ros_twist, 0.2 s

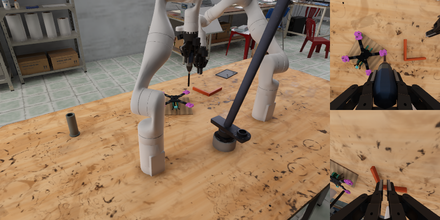R 536 -310 862, -37 25 -90, -3 -97 -26, 8. L 419 -126 1009, -1 0 -100, 8 -100 0, 34. Camera -542 664 1433, 72 -47 -52, -55 -84 0

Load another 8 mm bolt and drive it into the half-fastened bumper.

right_twist: {linear: {x: 0.009, y: -0.116, z: -0.002}, angular: {x: -0.51, y: 0.11, z: -1.06}}
right_gripper: {position: 0.009}
left_twist: {linear: {x: 0.000, y: 0.000, z: 0.000}, angular: {x: 0.00, y: 0.00, z: 0.00}}
left_gripper: {position: 0.024}
